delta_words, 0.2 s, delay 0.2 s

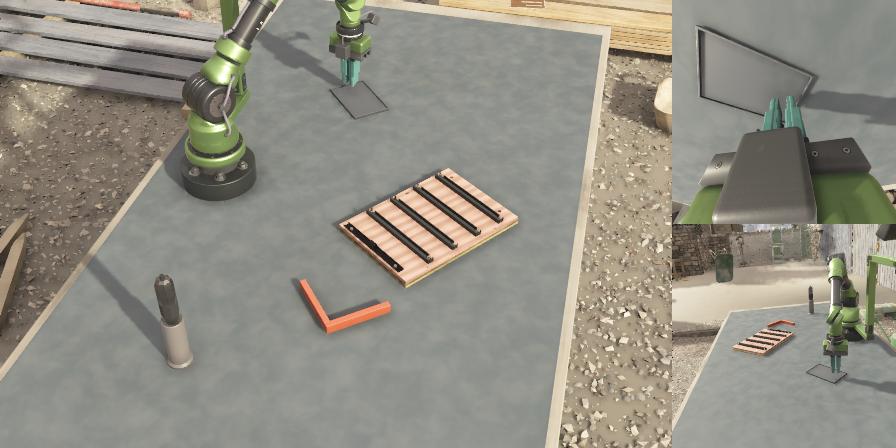R 17 1164 1881, 0 100 0, -85 0 53, 10. Camera 1203, -1 66 75, 100 2 0

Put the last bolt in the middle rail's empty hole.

R right 6 down 13 away 4 ccw 26
